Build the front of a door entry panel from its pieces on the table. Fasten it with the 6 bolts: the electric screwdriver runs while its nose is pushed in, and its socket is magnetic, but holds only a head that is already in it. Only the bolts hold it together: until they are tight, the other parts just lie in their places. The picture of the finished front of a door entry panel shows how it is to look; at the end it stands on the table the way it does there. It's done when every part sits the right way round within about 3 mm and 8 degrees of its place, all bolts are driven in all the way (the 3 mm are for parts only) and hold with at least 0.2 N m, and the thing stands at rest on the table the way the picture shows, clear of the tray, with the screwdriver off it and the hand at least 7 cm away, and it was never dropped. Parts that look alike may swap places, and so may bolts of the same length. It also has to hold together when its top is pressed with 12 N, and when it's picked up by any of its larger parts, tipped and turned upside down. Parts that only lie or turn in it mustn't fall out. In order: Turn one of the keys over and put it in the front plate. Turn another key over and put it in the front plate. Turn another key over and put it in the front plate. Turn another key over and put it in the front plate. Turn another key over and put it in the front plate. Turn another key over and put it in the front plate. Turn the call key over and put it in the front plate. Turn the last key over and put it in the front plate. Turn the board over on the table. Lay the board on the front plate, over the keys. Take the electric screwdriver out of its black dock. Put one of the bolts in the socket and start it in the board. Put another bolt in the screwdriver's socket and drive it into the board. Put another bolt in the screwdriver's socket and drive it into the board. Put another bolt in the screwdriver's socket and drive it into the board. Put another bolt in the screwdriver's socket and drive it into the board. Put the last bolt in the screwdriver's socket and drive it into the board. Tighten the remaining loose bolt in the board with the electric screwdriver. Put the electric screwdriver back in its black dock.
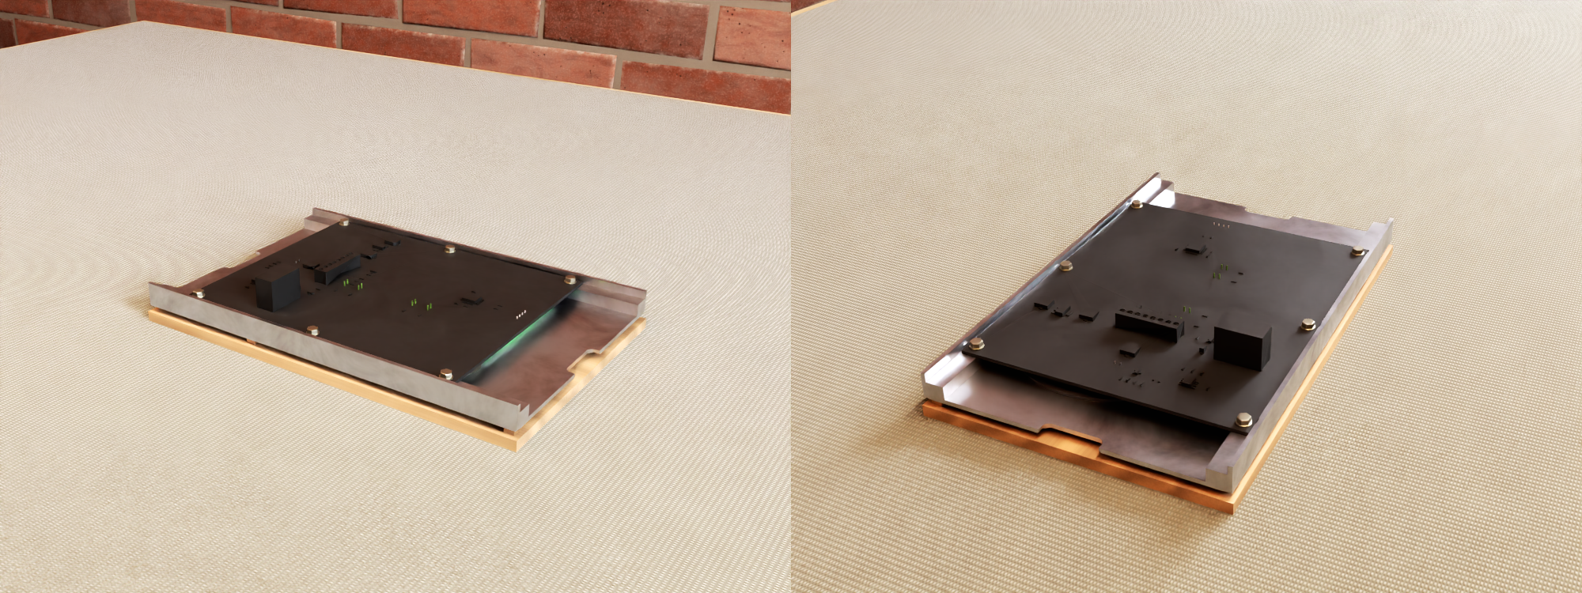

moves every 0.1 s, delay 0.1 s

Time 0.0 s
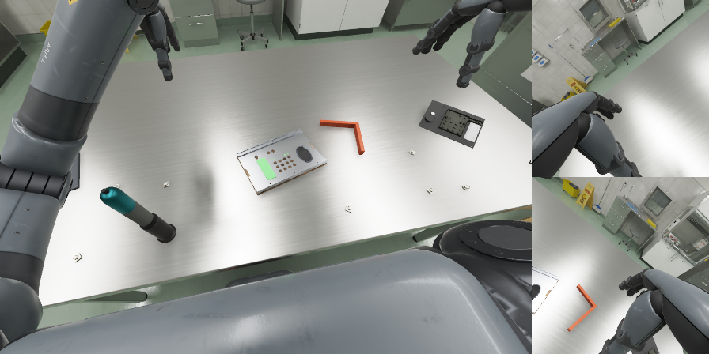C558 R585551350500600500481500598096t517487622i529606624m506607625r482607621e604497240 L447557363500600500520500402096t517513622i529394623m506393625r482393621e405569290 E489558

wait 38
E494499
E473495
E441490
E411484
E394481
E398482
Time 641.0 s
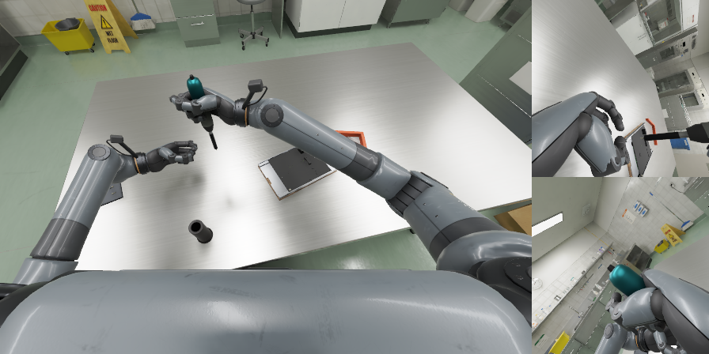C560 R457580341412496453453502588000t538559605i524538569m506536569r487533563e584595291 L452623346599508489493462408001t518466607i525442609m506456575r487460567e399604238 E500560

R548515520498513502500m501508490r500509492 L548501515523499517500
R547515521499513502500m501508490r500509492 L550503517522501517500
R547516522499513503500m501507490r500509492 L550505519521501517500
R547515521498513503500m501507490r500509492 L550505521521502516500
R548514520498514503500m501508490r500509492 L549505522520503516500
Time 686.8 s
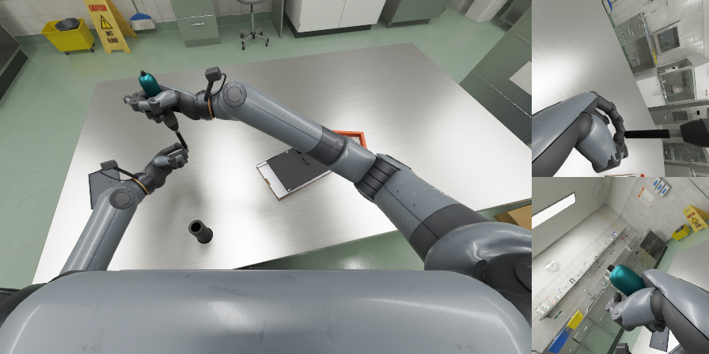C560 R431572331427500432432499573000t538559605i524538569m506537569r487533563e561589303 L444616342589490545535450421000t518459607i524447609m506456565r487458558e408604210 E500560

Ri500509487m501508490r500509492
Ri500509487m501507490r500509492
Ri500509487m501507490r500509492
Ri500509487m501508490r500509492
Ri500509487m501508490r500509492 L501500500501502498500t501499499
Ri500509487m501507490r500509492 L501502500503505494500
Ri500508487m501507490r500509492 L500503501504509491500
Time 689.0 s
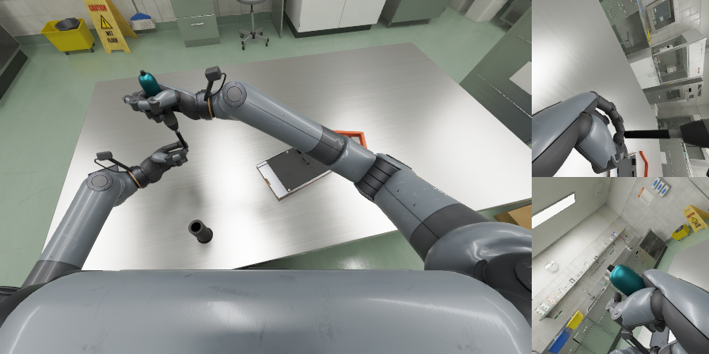C560 R431572331427500432432499573000t538559605i524538569m506537569r487533563e561589303 L444616342596489526517450415000t518459607i524447608m506456565r487458558e400601218 E500560

Ri500509487m501507490r500509492
Ri500509487m501508490r500509492
Ri500509487m501508490r500509492 L500500500501501498500
Ri500509487m501507490r500509492 L500501501502503494500
Ri500509487m501507490r500509492 L500502501502508491500
Ri500509487m501508490r500509492 L501502502502514490500
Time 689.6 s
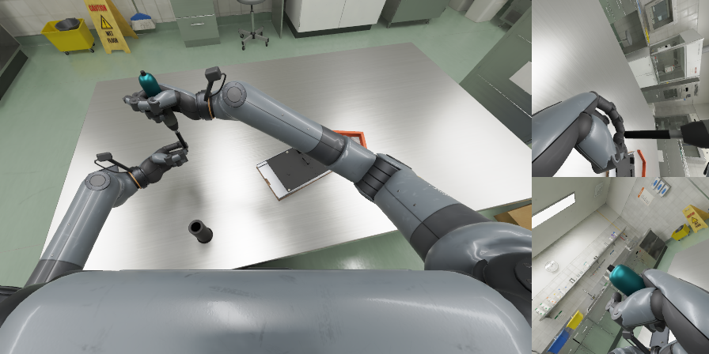C560 R431572331427499432432499573000t538559605i524538569m506537569r487533563e561590303 L444616342596483522511451414000t518459607i524447608m506456565r487458558e403604220 E500560

Ri500509487m501508490r500509492 L500500501502514492500
Ri500509487m501507490r500509492 L500499500501508496500
Ri500509487m501507490r500509492 L500499500500503499500
Ri500508487m501507490r500509492 L501498499
Ri500509487m501508490r500509492 L501498500500500501500
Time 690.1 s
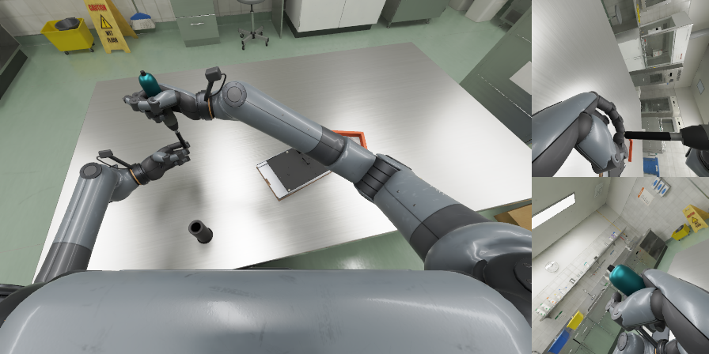C560 R431572331427499432432499573000t538559605i524538569m506537569r487533563e561590303 L444615341596473506492453412000t518460607i524448608m506456565r487458558e404607227 E500560

Ri500509487m501508490r500509492 L501499500500500502500
Ri500509487m501507490r500509492 L501499500500500504500
Ri500508487m501507490r500509492 L501498500499500507500
Ri500508487m501508490r500509492 L500498499499500509500
Ri500509487m501508490r500509492 L500498499499500509500
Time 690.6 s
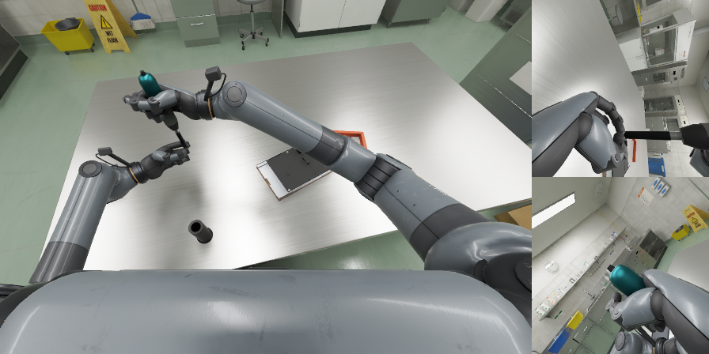C560 R431572331427500432432499573000t538559605i524538569m506537569r487533563e561589303 L444615342598481507496451413000t518459607i524448608m506456565r487458558e401604226 E500560

Ri500509487m501508490r500509492 L500499499500500507500
Ri500509487m501507490r500509492 L500499500t502497499i500504497
Ri500509487m501507490r500509492 Lr500500499
Ri500509487m501508490r500509492 Lm500499499
Ri500509487m501508490r500509492
Ri500509487m501507490r500509492
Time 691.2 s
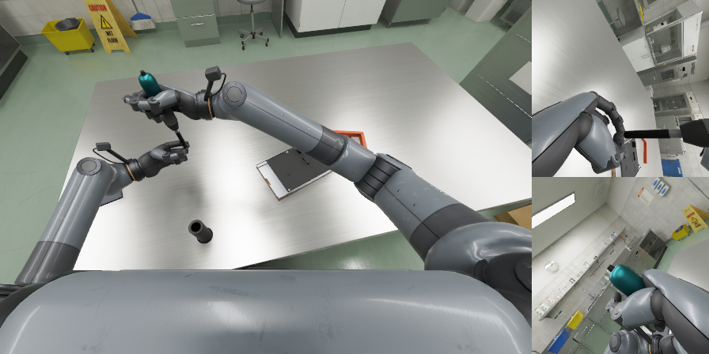C560 R431572331427500432432499573000t538559605i524538569m506537569r487533563e561589303 L444616341599488507500451413000t518459607i524447608m506455564r487458557e399603226 E500560

Ri500509487m501507490r500509492 L500500500500501497500
Ri500509487m501508490r500509492 L500501500500504493500
Ri500509487m501508490r500509492 L501502500500509491500
Ri500509487m501507490r500509492 L501502500500515490500
Ri500509487m501507490r500509492 L500501501500513493500t501498500
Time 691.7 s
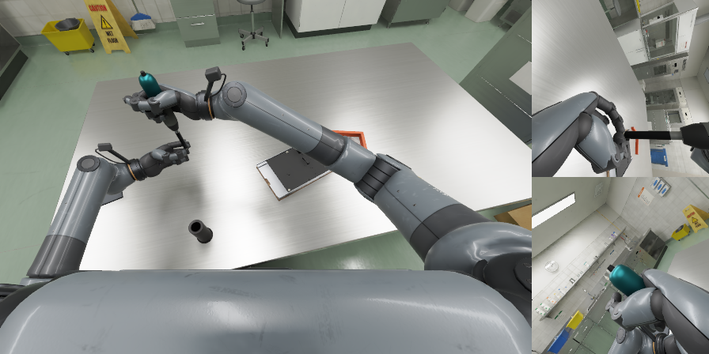C560 R431572331427499432432499573000t538559605i524538569m506537569r487533563e561590303 L444616341597476494483452414000t518459607i524447608m506455564r487458557e401606233 E500560

Ri500509487m501508490r500509492 L500499501500507497500m500501501
Ri500509487m501508490r500509492 Lr500500501
Ri500509487m501507490r500509492
Ri500509487m501507490r500509492 L501499499500500501500
Ri500509487m501508490r500509492 L502499500500500502500
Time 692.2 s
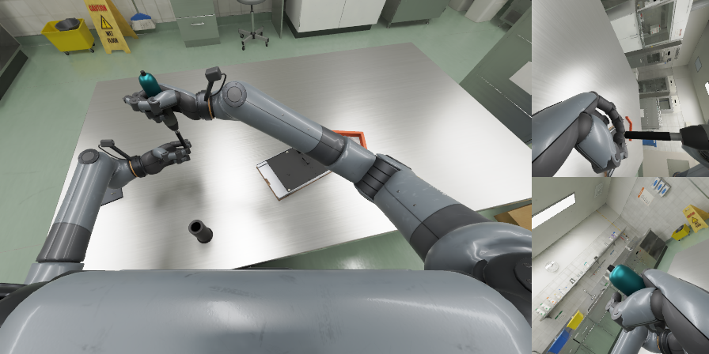C560 R431572331427499432432499573000t538559605i524538569m506537569r487533563e561590303 L444615341596474488476452415000t518459607i524447608m506456565r487458558e401606236 E500560

Ri500509487m501508490r500509492 L501499500501500505500
Ri500508487m501508490r500509492 L500498500501500508500
Ri500509487m501507490r500509492 L500498500501500509500
Ri500509487m501507490r500509492 L499498500501499509500
Ri500509487m501508491r500509492 L499498500500499506500
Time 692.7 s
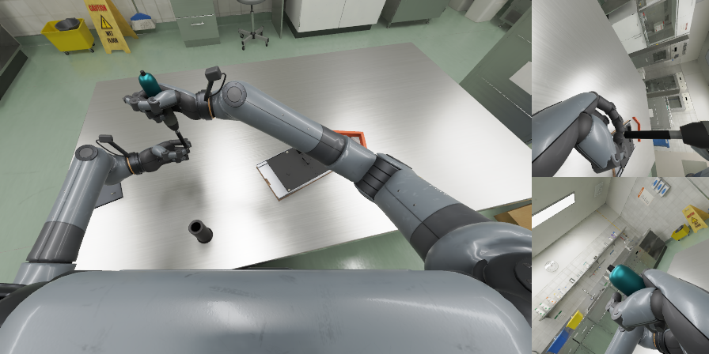C560 R431572331427500432432499573000t538559605i524538569m506537569r487533563e561589303 L444616341598487488483451415000t518459607i524447608m506456565r487458558e398603235 E500560

Ri500509487m501508491r500509492
Ri500509487m501507490r500509492
Ri500509487m501507490r500509492
Ri500509487m501507490r500509492
Ri500509487m501507490r500509492
Ri500509487m501507490r500509492 L501500500500502497500
Ri500509487m501507490r500509492 L501502500500504494500
Ri500509487m501507490r500509492 L501503501499510491500
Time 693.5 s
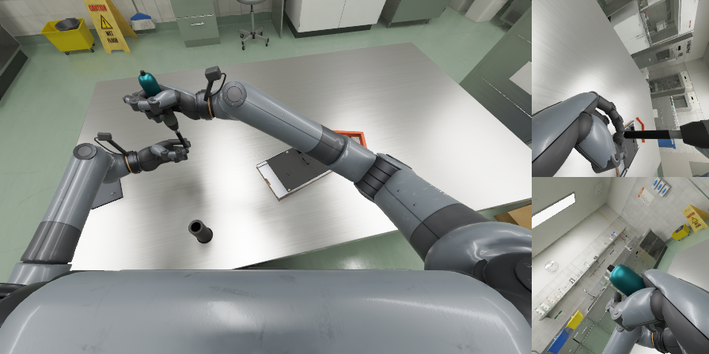C560 R431572331427500432432499573000t538559605i524538569m506537569r487533563e561589303 L444615341598485487481451415000t518459607i524447608m506456565r487458558e398604237 E500560

Ri500509487m501507490r500509492 L501502501498515490500
Ri500509487m501507490r500509492 L500500501498513493500
Ri500509487m501508490r500509492 L500499500499507497500
Ri500509487m501508490r500509492
Ri500509487m501507490r500509492 L501498499
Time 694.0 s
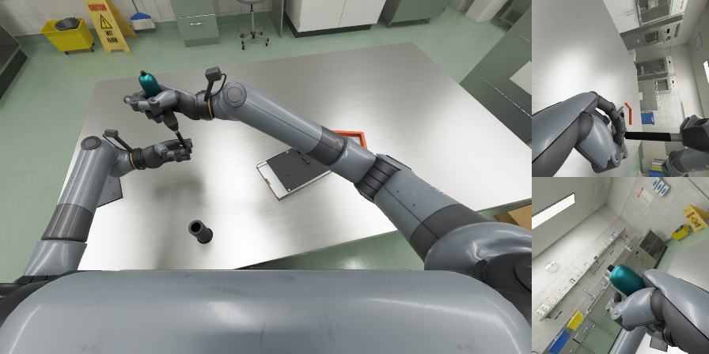C560 R431572331427499432432499573000t538559605i524538569m506537569r487533563e561590303 L444615341591473470460453421000t518459607i524447608m506456565r487458558e400604247 E500560

R500499499500500500500i500509487m501507490r500509492 L501499499501500501500
Ri500509487m501507490r500509492 L501499500501500502500
Ri500509487m501508490r500509492 L501499500501500505500
Ri500509487m501508490r500510492 L501498500502500507500
Ri500509487m501508490r500510492 L500498499502500508500
